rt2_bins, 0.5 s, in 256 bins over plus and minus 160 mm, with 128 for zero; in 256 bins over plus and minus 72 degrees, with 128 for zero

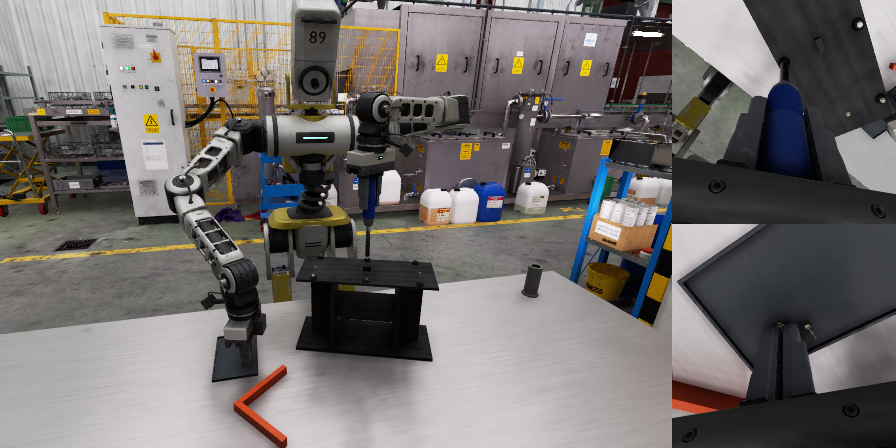R 524 -230 15, 0 0 -100, -96 29 0, 2. L 441 69 340, -2 0 -100, 50 -87 -1, 29. Base. Camera 1197 -186 570, -92 21 -34, 22 97 1

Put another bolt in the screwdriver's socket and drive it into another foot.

0 128 128 128 128 128 128 255 129 131 128 128 128 128 254 128 128 128
